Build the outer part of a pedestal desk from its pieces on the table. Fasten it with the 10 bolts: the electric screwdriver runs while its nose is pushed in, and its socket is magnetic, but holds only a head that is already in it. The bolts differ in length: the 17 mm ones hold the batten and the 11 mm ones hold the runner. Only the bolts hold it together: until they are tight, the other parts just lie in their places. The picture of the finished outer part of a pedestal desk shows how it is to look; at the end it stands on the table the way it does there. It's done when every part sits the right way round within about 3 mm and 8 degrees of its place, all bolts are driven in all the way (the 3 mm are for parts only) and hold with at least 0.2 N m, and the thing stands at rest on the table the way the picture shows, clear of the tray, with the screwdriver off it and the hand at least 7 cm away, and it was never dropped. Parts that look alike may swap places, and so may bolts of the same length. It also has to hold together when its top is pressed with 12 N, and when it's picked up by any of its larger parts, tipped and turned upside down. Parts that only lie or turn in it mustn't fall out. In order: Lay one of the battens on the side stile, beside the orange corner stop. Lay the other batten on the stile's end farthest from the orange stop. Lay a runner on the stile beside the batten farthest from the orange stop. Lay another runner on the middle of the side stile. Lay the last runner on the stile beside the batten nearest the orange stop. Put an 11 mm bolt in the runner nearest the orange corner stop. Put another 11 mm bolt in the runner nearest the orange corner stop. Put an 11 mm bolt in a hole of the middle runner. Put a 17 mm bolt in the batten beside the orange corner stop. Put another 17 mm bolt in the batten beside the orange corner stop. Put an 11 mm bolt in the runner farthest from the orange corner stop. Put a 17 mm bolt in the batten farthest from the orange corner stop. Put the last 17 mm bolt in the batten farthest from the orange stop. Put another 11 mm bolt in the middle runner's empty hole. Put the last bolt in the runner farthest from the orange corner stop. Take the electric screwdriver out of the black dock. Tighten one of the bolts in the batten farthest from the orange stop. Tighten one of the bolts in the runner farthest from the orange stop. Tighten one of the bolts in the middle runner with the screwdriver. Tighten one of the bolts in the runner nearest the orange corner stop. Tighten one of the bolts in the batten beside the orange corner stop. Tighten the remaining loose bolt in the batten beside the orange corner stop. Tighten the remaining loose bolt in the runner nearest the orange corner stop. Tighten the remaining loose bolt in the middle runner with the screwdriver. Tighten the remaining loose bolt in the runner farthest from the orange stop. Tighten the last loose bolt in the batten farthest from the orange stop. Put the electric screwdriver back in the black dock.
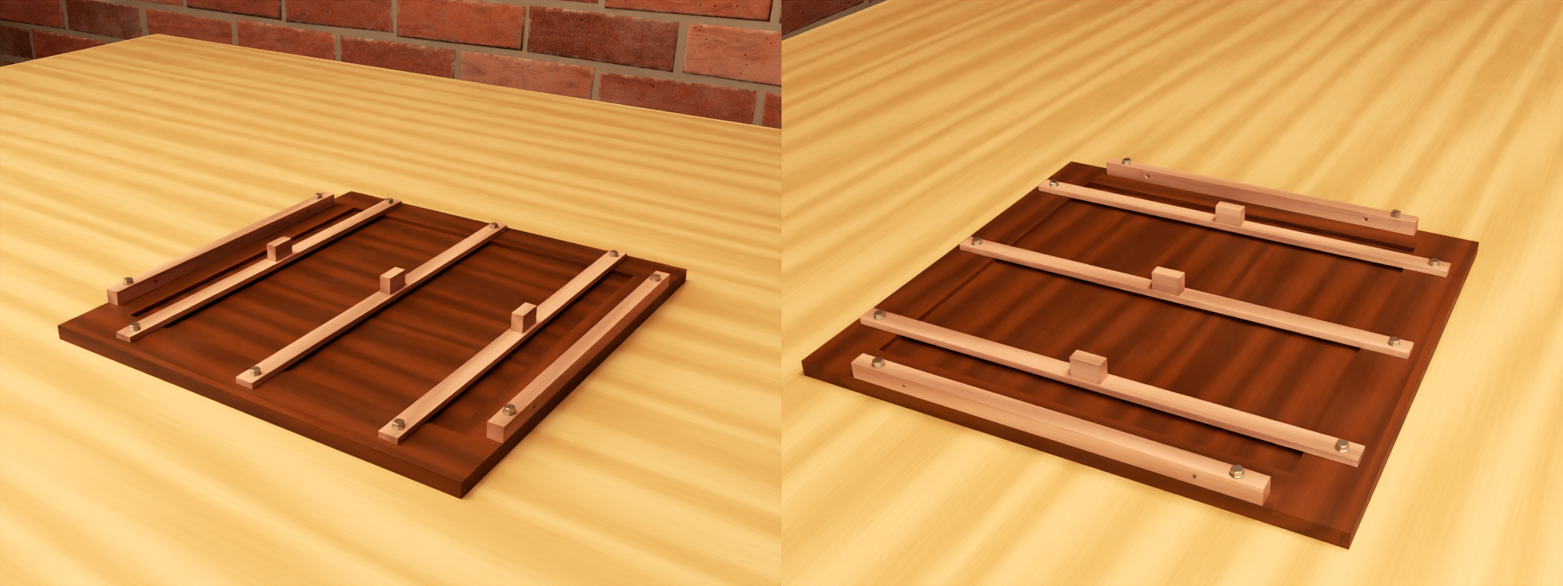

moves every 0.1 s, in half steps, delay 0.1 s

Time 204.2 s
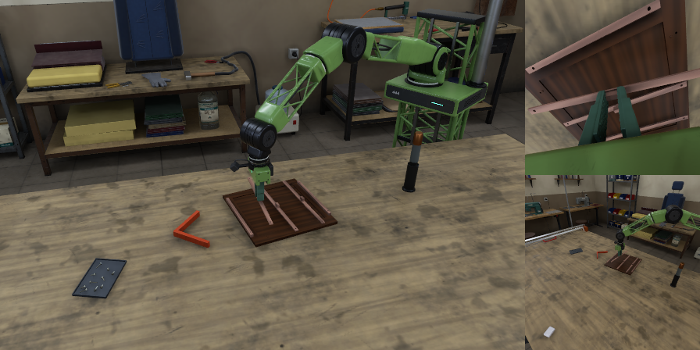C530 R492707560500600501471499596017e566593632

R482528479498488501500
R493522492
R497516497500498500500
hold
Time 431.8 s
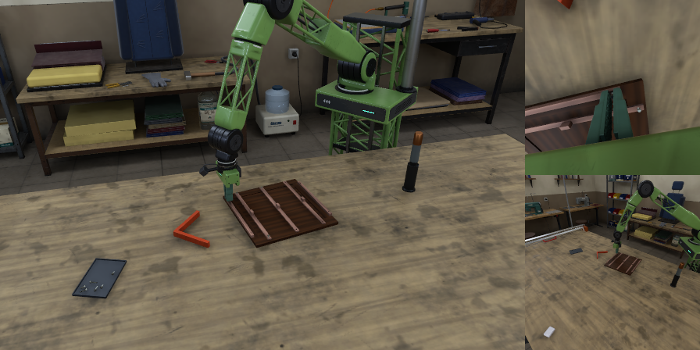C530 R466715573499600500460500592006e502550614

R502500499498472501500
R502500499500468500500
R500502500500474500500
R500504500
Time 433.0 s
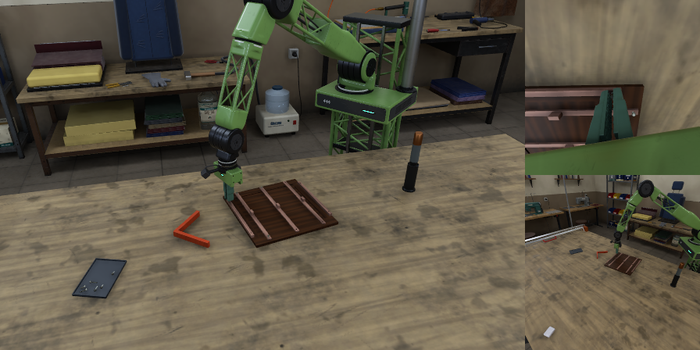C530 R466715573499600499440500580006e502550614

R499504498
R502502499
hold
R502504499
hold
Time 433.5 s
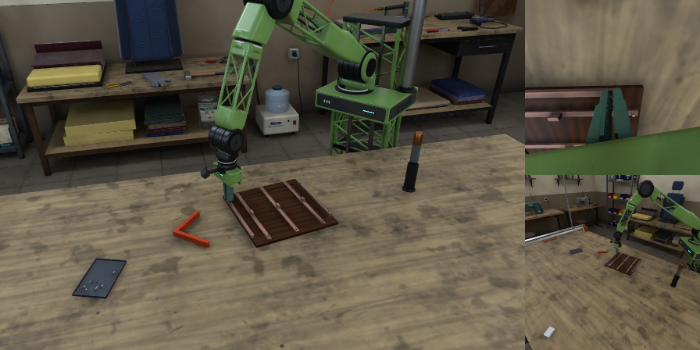C530 R466716573499600499440500580006e502550614

hold
hold
hold
hold
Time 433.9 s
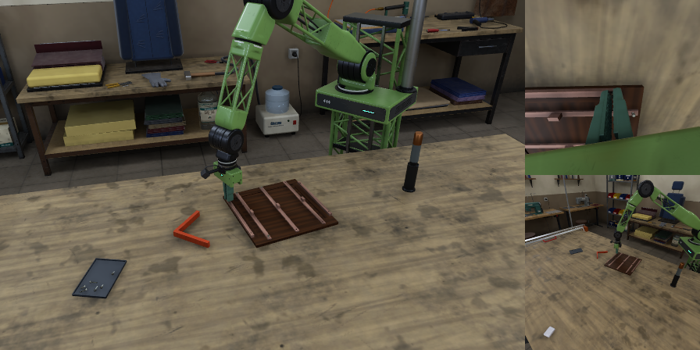C530 R466716573499600499440500580006e502550614

hold
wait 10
R502504499500504500500
R502504499500512500500
R502504499500524500500
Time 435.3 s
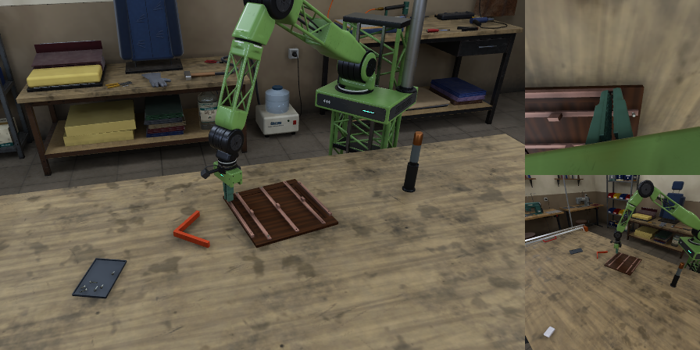C530 R466716572498600499441500581006e502550614

R500504500500540497500
R500504500500556497500
R501504502500568500500
R501504502500574500500
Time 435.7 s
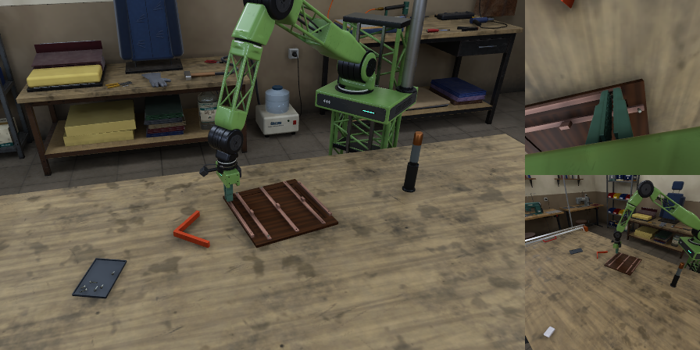C530 R466716572499600500465500594006e502550614

R501504502500576500500
R501504502502576499500
R500504500500578500500
R500504500500578500500
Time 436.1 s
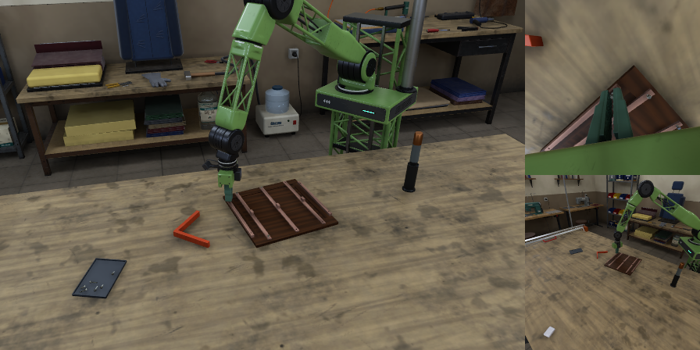C530 R466716572498600500519500598006e502550614

R501504502500576500500
R501504502502576499500
R501504502499576498500
R501504502500576500500
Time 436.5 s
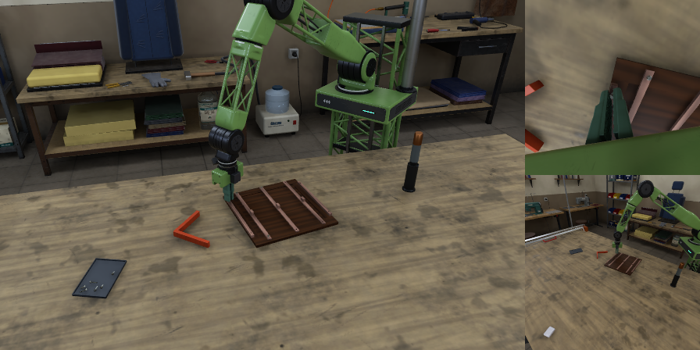C530 R466716572499600501568500573006e502550614

R501504502500576500500
R501504502502576499500
R501504502500576497500
R501504502502576499500
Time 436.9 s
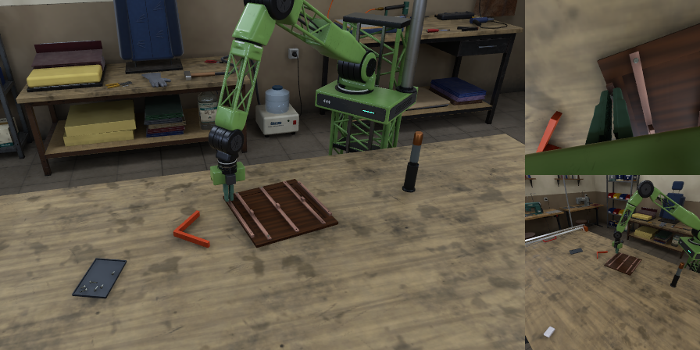C530 R465716572499600501596500526006e502550614

R500504503500576500500
R501504502500578500500
R501504502502578499500
R501504502502576499500
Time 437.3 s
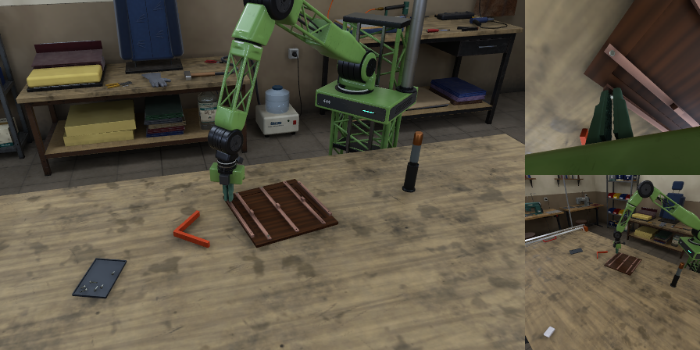C530 R465716572500600501596500471006e502550614

R501504502500576500500
R501504502500576500500
R501504502502576499500
R501504502499576498500
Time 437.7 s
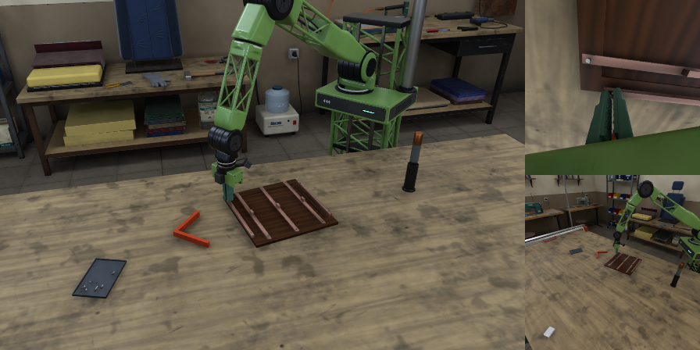C530 R465716572501600501566500425006e502550614

R501504502499576498500
R501504502502576499500
R501504502502576499500
R501504502500576500500
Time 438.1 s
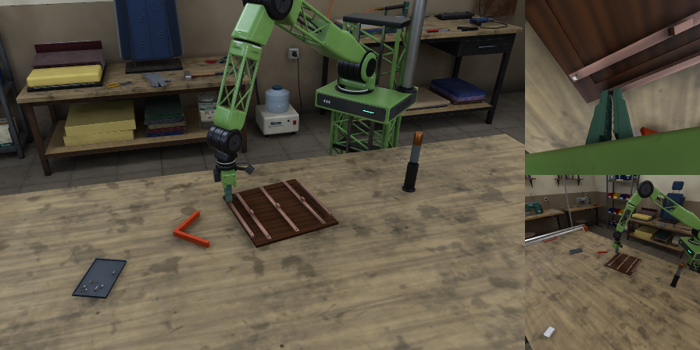C530 R465716573501600500517500401006e501551614

R501506502500578500500
R503506500500578500500
R503506500499576498500
R503506500499576498500
